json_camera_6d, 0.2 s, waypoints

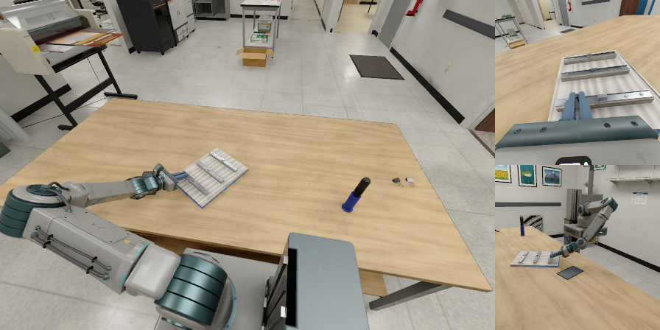R -304 46 959, 59 -21 78, 74 52 -42, 6. Base. Head -80 47. Camera 785, 0 -68 -73
{"arm": {"position": [-0.304, 0.046, 0.959], "rotation": [0.312, -0.829, -0.464, 0.743, 0.517, -0.424], "gripper": 0.006}, "base": [0.000, 0.000, 0.000], "head": [-1.395, 0.816]}

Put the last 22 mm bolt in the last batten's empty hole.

{"arm": {"position": [-0.304, 0.047, 0.960], "rotation": [0.312, -0.829, -0.463, 0.743, 0.517, -0.424], "gripper": 0.000}, "base": [0.000, 0.000, 0.000], "head": [-1.395, 0.816]}
